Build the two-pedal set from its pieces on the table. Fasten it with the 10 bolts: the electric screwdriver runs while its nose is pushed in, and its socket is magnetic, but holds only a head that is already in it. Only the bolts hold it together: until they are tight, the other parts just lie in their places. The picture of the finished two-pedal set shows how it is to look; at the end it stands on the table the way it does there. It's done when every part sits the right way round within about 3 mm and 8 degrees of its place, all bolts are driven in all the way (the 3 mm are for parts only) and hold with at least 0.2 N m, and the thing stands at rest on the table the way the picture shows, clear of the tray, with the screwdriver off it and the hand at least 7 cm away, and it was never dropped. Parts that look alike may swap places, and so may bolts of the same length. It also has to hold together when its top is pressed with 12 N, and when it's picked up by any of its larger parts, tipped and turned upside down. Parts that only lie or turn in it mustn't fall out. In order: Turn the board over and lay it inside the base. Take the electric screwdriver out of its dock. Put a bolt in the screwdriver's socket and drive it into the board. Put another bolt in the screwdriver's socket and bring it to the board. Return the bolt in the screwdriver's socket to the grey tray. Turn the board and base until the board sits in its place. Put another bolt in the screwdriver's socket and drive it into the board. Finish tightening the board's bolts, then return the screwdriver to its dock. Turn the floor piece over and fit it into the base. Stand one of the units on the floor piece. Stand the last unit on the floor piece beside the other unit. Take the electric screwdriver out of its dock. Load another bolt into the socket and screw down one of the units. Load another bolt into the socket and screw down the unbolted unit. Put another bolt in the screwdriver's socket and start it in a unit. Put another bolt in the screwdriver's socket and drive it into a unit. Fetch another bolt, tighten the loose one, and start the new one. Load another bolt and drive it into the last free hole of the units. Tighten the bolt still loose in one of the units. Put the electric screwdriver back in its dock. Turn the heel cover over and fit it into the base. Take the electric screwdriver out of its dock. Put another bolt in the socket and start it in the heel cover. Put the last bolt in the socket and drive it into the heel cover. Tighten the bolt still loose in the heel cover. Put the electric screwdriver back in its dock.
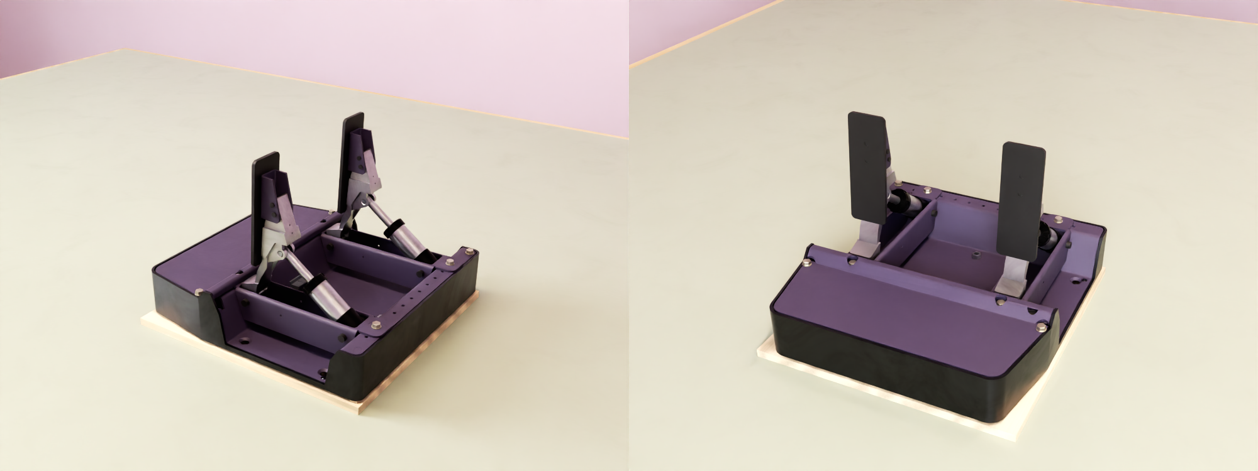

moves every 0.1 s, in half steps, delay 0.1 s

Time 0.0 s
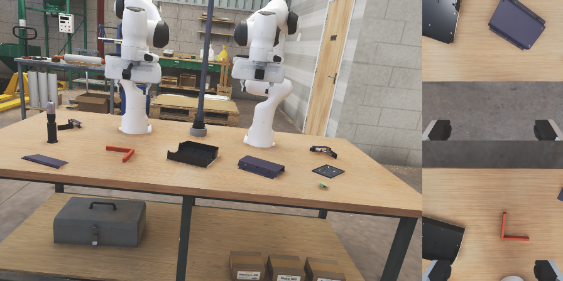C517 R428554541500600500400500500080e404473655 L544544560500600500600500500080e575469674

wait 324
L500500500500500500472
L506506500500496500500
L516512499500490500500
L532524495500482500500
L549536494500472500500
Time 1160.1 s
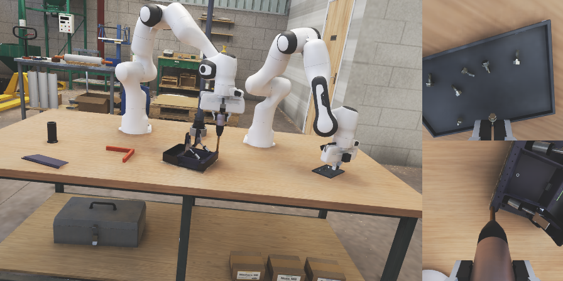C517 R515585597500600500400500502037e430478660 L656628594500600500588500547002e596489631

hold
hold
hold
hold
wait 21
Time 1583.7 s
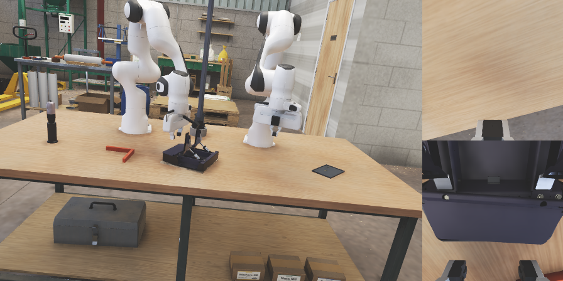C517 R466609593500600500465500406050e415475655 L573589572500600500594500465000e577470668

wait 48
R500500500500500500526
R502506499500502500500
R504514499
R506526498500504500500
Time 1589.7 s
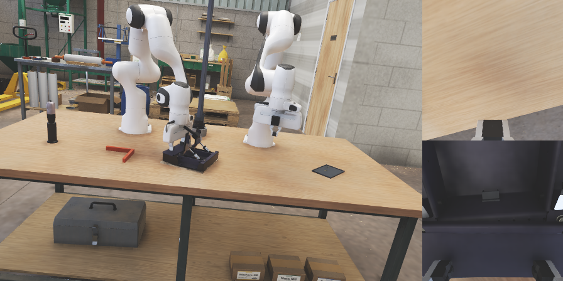C517 R468621593501600500458500409076e421481645 L573589572500600500594500465000e577470668

hold
R500504500
hold
R501506502
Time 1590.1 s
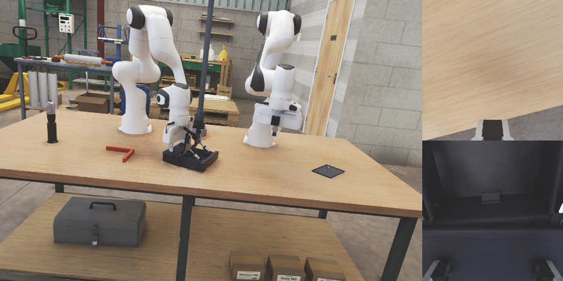C517 R468622593501600500458500409076e421482644 L573589572500600500594500465000e577470668

R501508502
hold
R501508504
hold
R500508506
R501508508
hold
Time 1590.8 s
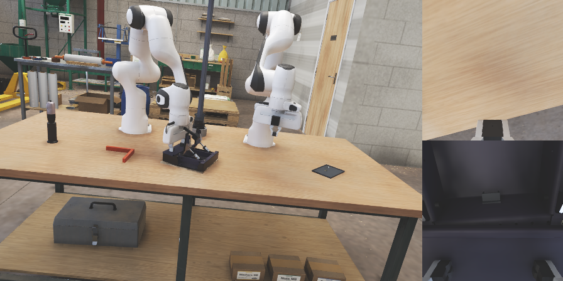C517 R469622593501600499458500409076e421482644 L573589572500600500594500465000e577470668

R500508506
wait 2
R501508504
R501508504501498502500
R503508503501496502500
R503508501503496501500
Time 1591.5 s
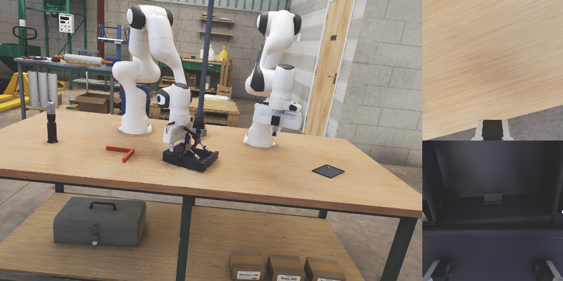C517 R469622593501600499459500409075e421482644 L573589572500600500594500465000e577470668

R503508501501496502500
R503508501500496500500
R500508500500496500500
R500508500501496502500
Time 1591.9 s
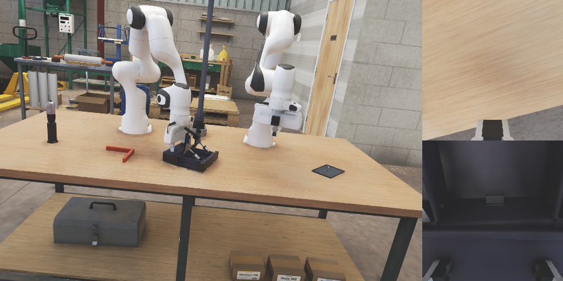C517 R469622593501600500461500408076e421482644 L573589572500600500594500465000e577470668

R500508500501496502500
R497510499500496500500
R497510499500496500500
R497510499
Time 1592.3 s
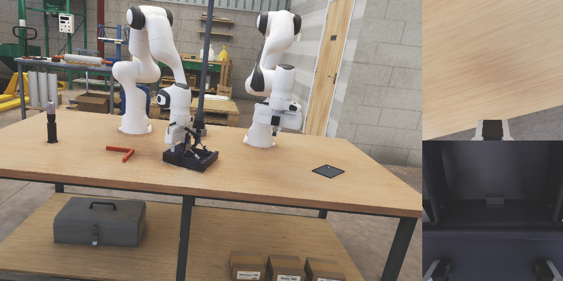C517 R469622593501600500464500407076e421482644 L573589572500600500594500465000e577470668

R499510498501496502500
hold
hold
R498506501
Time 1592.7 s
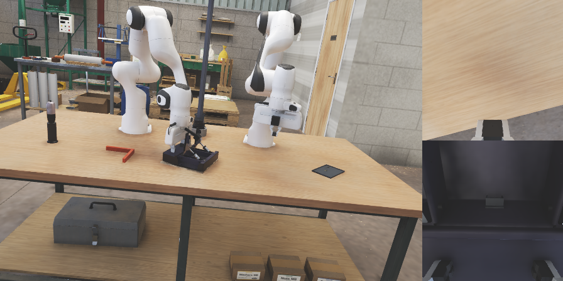C517 R469623592500600500466500406075e421482643 L573589572500600500594500465000e577470668

R498504501
R498500501
R498494501
R496480501
R494466502
R491456503500502500500
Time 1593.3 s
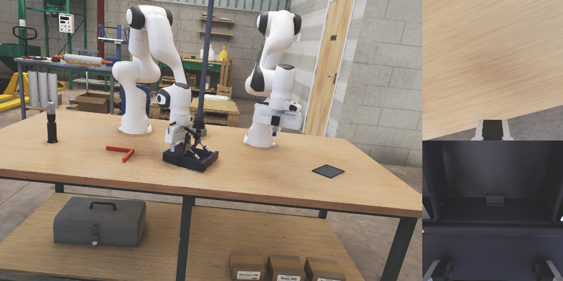C517 R469621592500600500466500406076e420481644 L573589572500600500594500465000e577470668

R489452504
R490456501
R492466503
R494480502
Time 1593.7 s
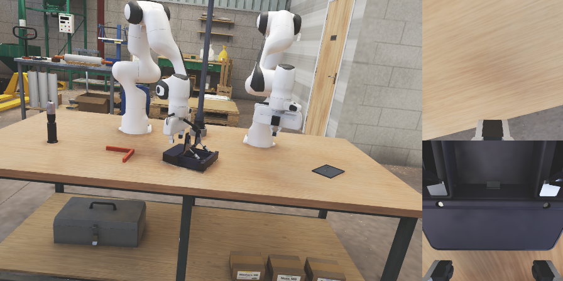C517 R467612593500600500465500406076e416476652 L573589572500600500594500465000e577470668

R498492501
hold
R500500500
hold
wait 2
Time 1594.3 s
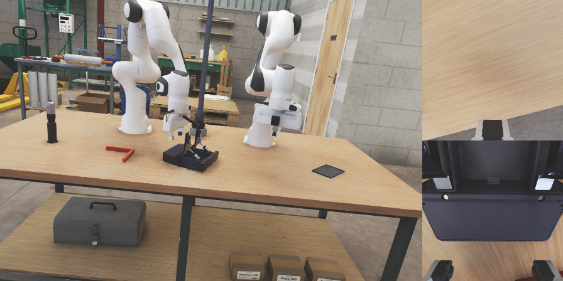C517 R466609593500600500465500406076e415475655 L573589572500600500594500465000e577470668

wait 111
R500498500500502500484 L502500499500500500514
R493492498 L510502503500504500509
R482486498500502500500 L519508506500512500500
R463478496500506500500 L538516512500524500500
R445470494500512500500 L555524519500534500500
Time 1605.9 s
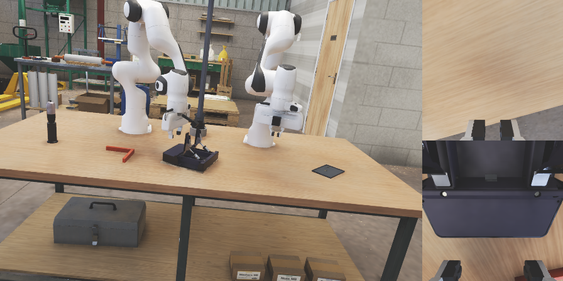C517 R464607593500600500464500407060e414474657 L575590573500600500592500461009e577470668

R426464490500518500500 L570532524500540500500
R412464490500522500500 L578538528500546500500
R402468492501524502500 L584540528500548500500
R402472492501524502500 L586540527500550500500
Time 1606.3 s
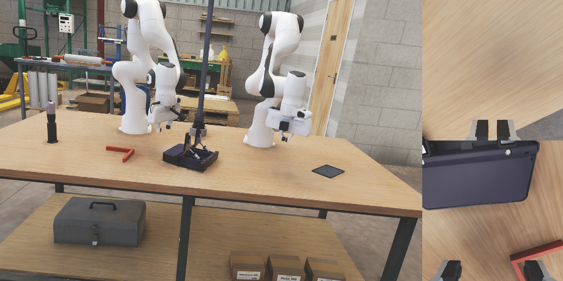C517 R449600591500600500453500412060e408471666 L589597578500600500577500436008e580470666

R402476492501524502500 L584540528499550498500
R401476494500524500500 L582540529499548498500
R400478499500524500500 L582540529500548500500
R401480501501524502500 L582542529500548500500
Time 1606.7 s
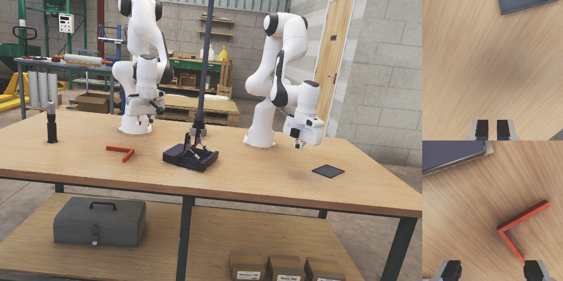C517 R431596589500600499440500420060e402469675 L605604583500600500551500414008e584471661

R399482501501524502500 L580542529499550498500
R397480502501524502500 L578542530499550498500
R398480506501524502500 L580544529499548498500
R399480508501524502500 L579546527500546500500
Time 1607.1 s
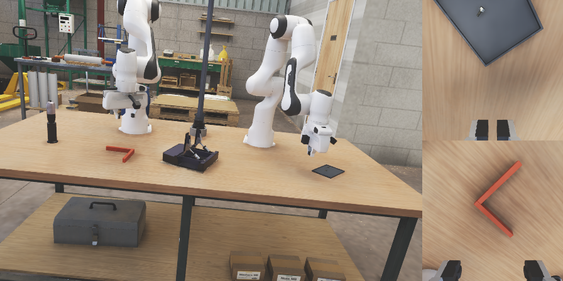C517 R407591590500600499425500434060e399469683 L624614590500600500511500401008e591475654

R401482507501524502500 L570546524500542500500
R400484505501524502500 L560542521499536498500
R400484505501524502500 L541534515499524498500
R398484510501524502500 L527522510499514498500
